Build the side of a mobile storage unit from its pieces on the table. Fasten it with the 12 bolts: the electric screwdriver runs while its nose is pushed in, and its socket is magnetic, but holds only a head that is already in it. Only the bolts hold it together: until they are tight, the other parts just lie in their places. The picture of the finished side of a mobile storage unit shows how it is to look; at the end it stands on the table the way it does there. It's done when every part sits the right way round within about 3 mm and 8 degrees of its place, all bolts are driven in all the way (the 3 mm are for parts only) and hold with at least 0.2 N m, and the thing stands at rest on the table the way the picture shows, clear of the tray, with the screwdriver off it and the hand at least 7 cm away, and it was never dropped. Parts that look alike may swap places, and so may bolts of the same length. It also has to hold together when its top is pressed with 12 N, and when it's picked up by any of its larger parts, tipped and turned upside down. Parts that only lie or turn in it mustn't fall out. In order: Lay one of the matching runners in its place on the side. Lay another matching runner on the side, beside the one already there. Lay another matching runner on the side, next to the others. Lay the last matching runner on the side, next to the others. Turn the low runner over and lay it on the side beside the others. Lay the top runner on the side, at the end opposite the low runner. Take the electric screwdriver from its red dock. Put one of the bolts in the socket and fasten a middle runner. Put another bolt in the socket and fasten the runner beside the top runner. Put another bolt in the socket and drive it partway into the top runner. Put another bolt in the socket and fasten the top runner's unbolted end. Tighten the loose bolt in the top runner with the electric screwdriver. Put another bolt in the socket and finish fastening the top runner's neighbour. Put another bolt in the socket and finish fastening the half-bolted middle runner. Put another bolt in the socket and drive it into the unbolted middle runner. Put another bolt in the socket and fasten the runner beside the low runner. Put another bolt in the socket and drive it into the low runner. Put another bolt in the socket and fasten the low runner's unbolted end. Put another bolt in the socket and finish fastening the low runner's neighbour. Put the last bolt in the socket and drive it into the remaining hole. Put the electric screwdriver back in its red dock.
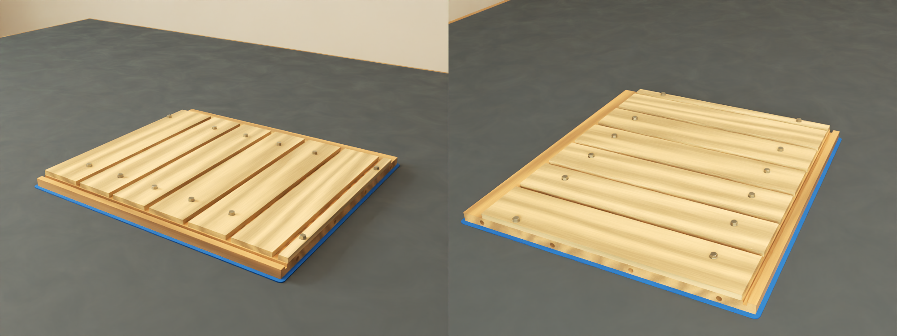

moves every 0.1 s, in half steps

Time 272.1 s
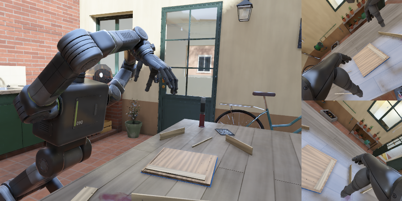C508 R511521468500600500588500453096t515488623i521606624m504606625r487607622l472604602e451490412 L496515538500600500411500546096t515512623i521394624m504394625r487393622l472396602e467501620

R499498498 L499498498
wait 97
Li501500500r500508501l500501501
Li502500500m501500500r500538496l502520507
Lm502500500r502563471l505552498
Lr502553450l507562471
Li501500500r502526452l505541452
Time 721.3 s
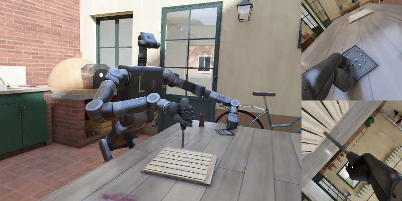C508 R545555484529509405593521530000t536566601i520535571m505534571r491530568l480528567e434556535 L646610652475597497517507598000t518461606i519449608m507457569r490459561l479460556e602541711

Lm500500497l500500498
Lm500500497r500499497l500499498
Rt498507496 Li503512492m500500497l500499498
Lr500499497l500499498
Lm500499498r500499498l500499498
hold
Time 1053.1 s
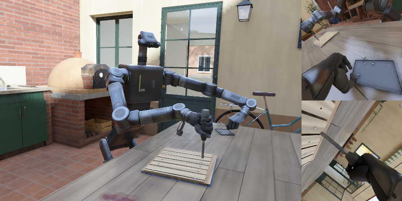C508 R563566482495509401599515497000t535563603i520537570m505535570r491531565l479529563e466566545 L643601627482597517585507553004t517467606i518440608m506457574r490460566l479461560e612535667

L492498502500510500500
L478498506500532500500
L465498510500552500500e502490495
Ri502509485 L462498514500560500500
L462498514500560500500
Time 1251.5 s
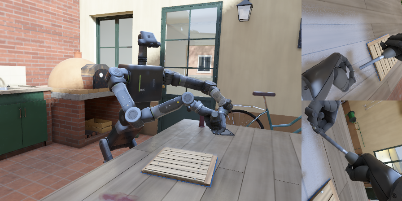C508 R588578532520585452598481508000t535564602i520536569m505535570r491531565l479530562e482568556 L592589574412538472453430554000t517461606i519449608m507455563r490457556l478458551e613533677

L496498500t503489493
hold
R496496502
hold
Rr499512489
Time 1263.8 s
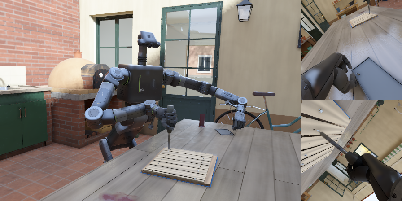C508 R526566511496510401599513497000t536563602i520536569m505535570r491531565l479530562e429567545 L649602630475597499522507597007t517469606i518437608m507457574r490460566l479461560e610534695

R495502498
R492504497
R492506497
R495504498
R497506499
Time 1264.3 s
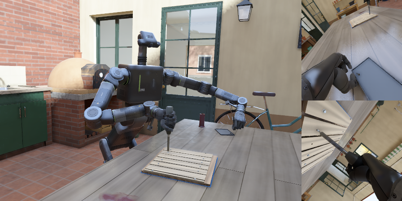C508 R525568510496510401599513497000t536563602i520536569m505535570r491531565l478530562e428567545 L649602630475597499522507597007t517469606i518437608m507457574r490460566l479461560e610534695

R498506501
R498508501
R497506499
R496506500
R496506500
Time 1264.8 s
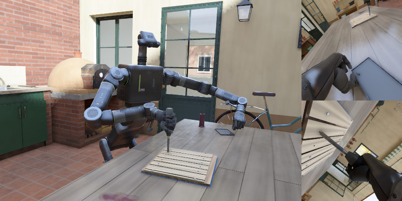C508 R525570510496510401599513497000t536563602i520536569m505535570r491531565l478530562e427568546 L649602630475597499522507597007t517469606i518437608m507457574r490460566l479461560e610534695

R498496501
hold
hold
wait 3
R497500499
R497504499
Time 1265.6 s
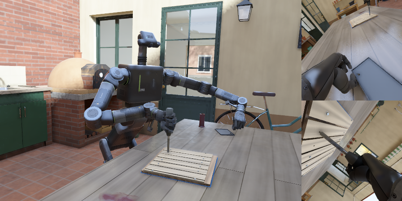C508 R525570510496510401599513497000t536563602i520536569m505535570r491531565l478530562e428568546 L649602630475597499522507597007t517469606i518437608m507457574r490460566l479461560e610534695

R497508499l500511485
R497510499
hold
R497508499
hold
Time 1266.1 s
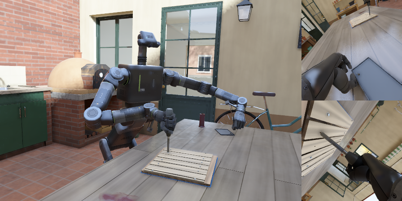C508 R525571510496511401599513497000t536563602i520536569m505535570r491531565l479530562e427568546 L649602630475597499522507597007t517469606i518437608m507457574r490460566l479461560e610534695

R497506499
R496506497
R496508497
hold
hold
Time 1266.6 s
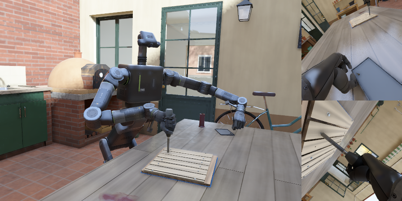C508 R525571509496511401599513497000t536563602i520536569m505535570r491531565l479530562e427568546 L648602630475597499522507597007t517469606i518437608m507457574r490460566l479461560e610534695

hold
hold
hold
R497508499
hold
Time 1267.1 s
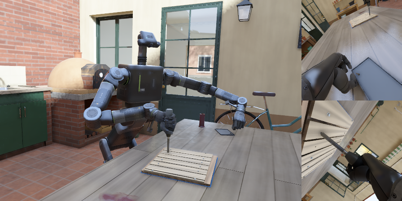C508 R525571509496512401599513497000t536563602i520536569m505535570r491531565l479530562e427568546 L648602630475597499522507597007t517469606i518437608m507457574r490460566l479461560e610534695

Rr499512488
hold
hold
Rl499511485
R498508501
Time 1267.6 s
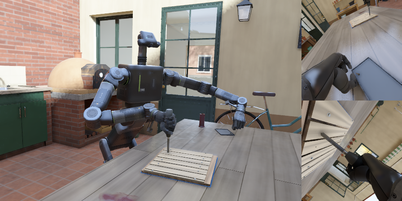C508 R525572509496512401599513497000t536563602i520536569m505535570r491531565l479530562e427568546 L649602630475597499522507597007t517469606i518437608m507457574r490460566l479461560e610534695

hold
hold
hold
Rm501508488
R497508499r498512489
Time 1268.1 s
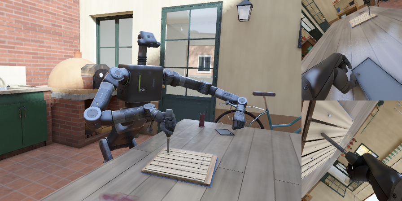C508 R525572509496511401599513497000t536563602i520536569m505535570r491531565l478530562e427568546 L649602630475597499522507597007t517469606i518437608m507457574r490460566l479461560e610534695

hold
hold
hold
Rm500507487
Rl500511485
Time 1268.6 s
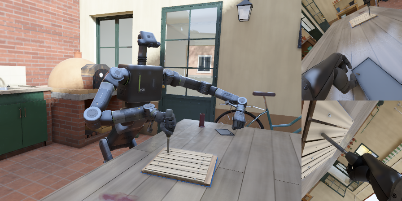C508 R525572509496512401599513497000t536563602i520536569m506535570r491531565l478530562e427568546 L648602630475597499522507597007t517469606i518437608m507457574r490460566l479461560e610534695

R497508499
hold
hold
Rr499513489
hold
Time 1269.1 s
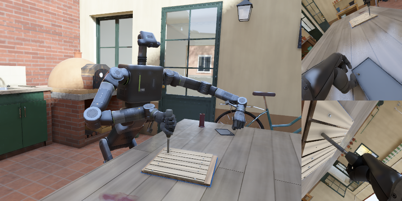C508 R525572509496512401599513497000t536563602i520536569m506535570r491531565l478530562e427568546 L648602630475597499522507597007t517469606i518437608m507457574r490460566l479461560e610534695

hold
R499508498
hold
hold
hold
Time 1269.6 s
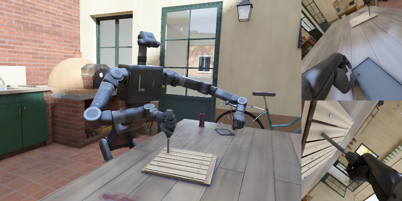C508 R525572509496512401599513497000t536563602i520536569m506535570r491531565l479530562e427568546 L648602630475597499522507597007t517469606i518437608m507457574r490460566l479461560e610534695

hold
R497508499
hold
hold
R497506499
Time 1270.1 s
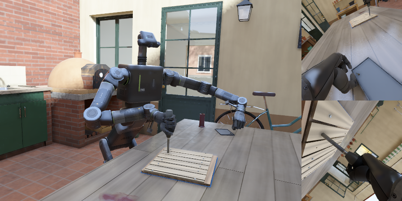C508 R525572509496512401599513498000t535563602i520536569m506535570r491531565l478530563e427568546 L648602630475597499522507597007t517469606i518437608m507457574r490460566l479461560e610534695

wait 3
Rr499512488
hold
R498500501
R497492504
R497476504
R497460504
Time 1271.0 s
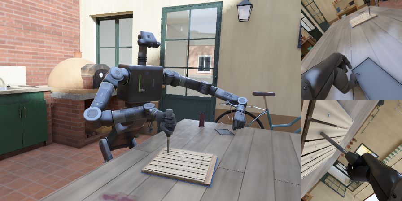C508 R525571510496511401599513497000t535564602i520537569m506535570r491531565l479530563e427568546 L649602630475597499522507597007t517469606i518437608m507457574r490460566l479461560e610534695

R496458502m500507486
R496478502
Rl499511484
R497496499500500500500
hold
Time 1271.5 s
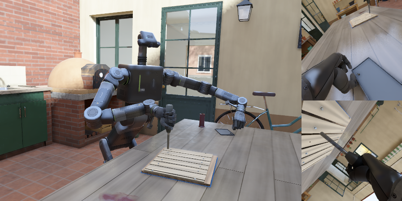C508 R525566510496510401599513497000t535563602i520536569m506535570r491531565l478530562e428567545 L649602630475597499522507597007t517469606i518437608m507457574r490460566l479461560e610534695

R498498501
hold
hold
Rr498512489
hold
hold
hold
hold
hold
hold
hold
hold
hold
hold
hold
hold
hold
hold
hold
hold
hold
hold
Rr499512489
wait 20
Rl500511485
Rm499507487
hold
hold
hold
hold
Rm500507487
hold
hold
hold
hold
Rm501507487
hold
hold
hold
hold
Ri501510486
hold
hold
hold
Rm500507486l499511485
hold
hold
hold
hold
hold
hold
hold
hold
hold
Ri501510487
Rm499507487
hold
Rr498512489
hold
Rm500507487
hold
hold
hold
hold
hold
Rm501507487
Rl500511484
hold
hold
hold
Rm500507487
hold
Rr499513489
hold
hold
hold
L494502501500504500500
L484516503500514500500
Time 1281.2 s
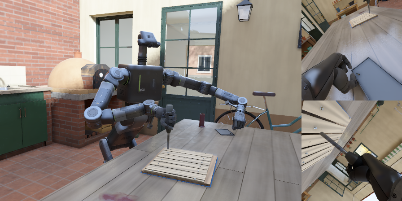C508 R525566510496510401599514497000t535563602i520536569m506535570r491531565l479530562e428567545 L649602630475597499523507597007t517469606i518437608m507457574r490460566l479461560e610535695

L479526503500516500500
Rl499511485 L484528503500510500500
L492520502
L496510500
L498500501
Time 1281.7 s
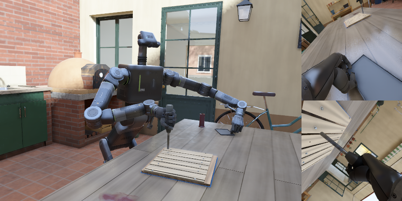C508 R525566510496510401599514497000t535563602i520536569m506535570r491531565l478530562e428567545 L646609630474597501531507595007t517469606i518437608m507457574r490460566l479461560e610538692

hold
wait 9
L498498501
L499500503
Rm499507487r498512489 L496504502
L496508502
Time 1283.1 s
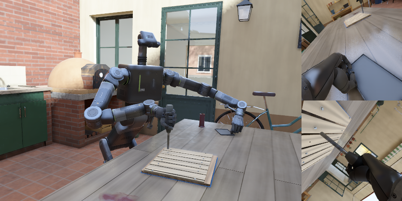C508 R525566510496510401599514497000t535563602i520536569m506535570r491531565l478530562e428567545 L646609631475597501531507595007t517469606i518437608m507457574r490460566l479461560e610538692

L498508501
Rm500507487 L498496501
hold
hold
Rl500511484
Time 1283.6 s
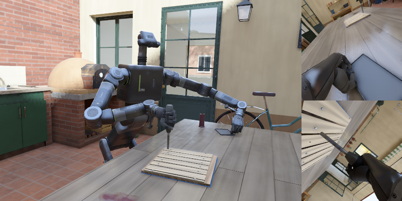C508 R525566510496510401599514497000t535563602i520536569m505535570r491531565l479530562e428567545 L646610631475597501531507595007t518469606i518437608m507457574r490460566l479461560e609538692

Rr499512489
hold
Lt500498501i500503500
L497500499t500495501i501505500
L497502499t500495500i501505500
Rm501507487 Li501506500
Li500505500
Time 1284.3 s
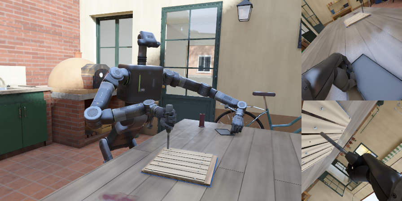C508 R525566510496510401599514497000t535563602i520536569m505535570r491531565l479530562e428567545 L646610631475597501531507595000t518465607i519442608m507457574r490460566l479461560e609538692

Li500505500
Lt499498500i500505499
Lt499497500
Rm500507487 Lt499501500i500501500
Lt500497497i501504497m499500499r500500499l500500499
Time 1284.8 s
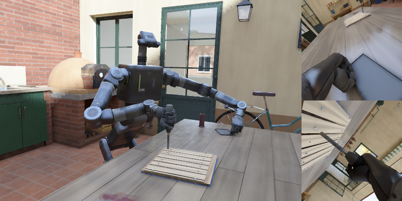C508 R525566510496510401599514497000t535563602i520536569m506535570r491531565l479530562e428567545 L646610631475597501531507595000t518464607i519447608m507457574r490460566l479461560e609538692

Lt500496497i501505497m500500497r500500497l500500497
Lt500495498
L498498501m500500497r500500497
Rl499511485 Lt500494497i501506497m500500497r500499498l500499498
Ri502510487 Lt500493497r500499498
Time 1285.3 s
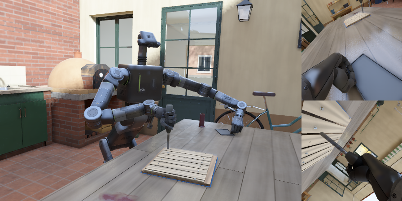C508 R525566510496510401599514497000t535563602i520536569m506535570r491531565l479530562e428567545 L646610631475597501531507595000t518464606i519448608m507456570r490460562l479460556e609538692

Lt501492496i502507496m500500498l500499498
Li502508495m500500498r499499498
Rr499512488 Lt501491496
Lt501491495i499510493r500499498l500500499
Lt502490495m500499499
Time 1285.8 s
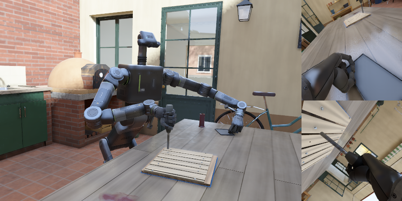C508 R525566510496510401599514497000t536563602i520536569m506535570r491531565l478530562e428567545 L646610631475597501531507595000t517463606i525448609m507456567r490459560l478459554e609538692

Ri501510487 Lt503490495i498511492l500500499
Lt503489495m500500498r500500499
Lt502492496i502508495m500500499l501499499
Lt502495498i501505497l501500500
Lt501497499i500503498m500500502r500500501l501500501
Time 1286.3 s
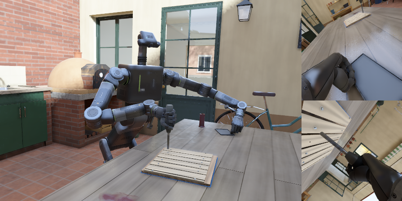C508 R525566510496510401599514497000t536563602i520536569m506535570r491531565l478530562e428567545 L646610631475597501531507595000t518461605i519450607m507456565r490458558l479459553e609538692

Rr498512489 Lt501498499r500500502
Lt500499499i500501499m500500501r500500501
Rm499507487 Lt499500500i500499500m500500499r500500499l500500499
Lt500501500
Lt500502500i500498500
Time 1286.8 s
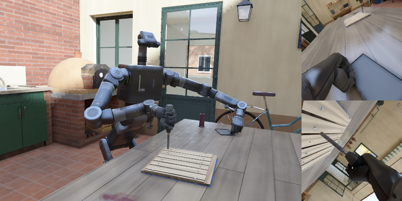C508 R525566510496510401599514497000t536563602i520536569m505535570r491531565l478530562e428567545 L646610631475597501531507595000t518462606i519449608m507456566r490458559l479459553e609538692

Rm500507487 Lt500503500i500497500
Lt500506501i499495500
Lt500507502i499493500m500500504r500501503l500500502
Lt499507502m500500506r500501505l500500503
Lt499506501m500500502r500500504l500501503
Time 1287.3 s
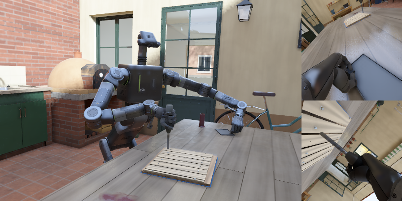C508 R525566510496510401599514497000t536563602i520536569m505535570r491531565l478530562e428567545 L646610630475597501531507595004t518468606i518442607m507456569r490459561l479459555e610538692

Lt499502501i500501501m499500505r500500505l500502505
Lt499497500i500504500
Li500505500
Lt500496500i501505500
Lt500496500i501505500
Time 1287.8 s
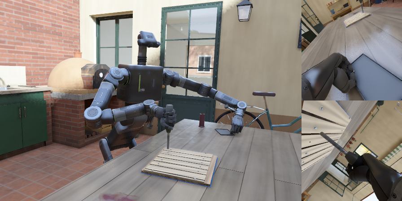C508 R525566510496510401599514497000t536563602i520536569m505535570r491531565l478530562e428567545 L646610631475597501531507595001t518466606i519445608m506456574r490459566l478461560e609538692

Rm501507487 Lt499496500
Ri501510488r499513489 Lt499496500
hold
Lt500496500
Lt500496500
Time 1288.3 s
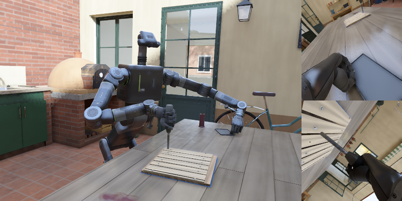C508 R525566510496510401599514497000t536563602i520537569m506535570r491531565l478530562e428567545 L646610631475597501531507595000t518462607i519448608m506456574r490459566l478461560e609538692

Rl500511484 Lt500495500
Rm500507487 Lt499499498i500503498
Lt500494496i501508495m500500498r500500498l500499498
Lt501490493i502512492m500500497r500500497l501500497
Lt502487492i503513491m500500497l501499497
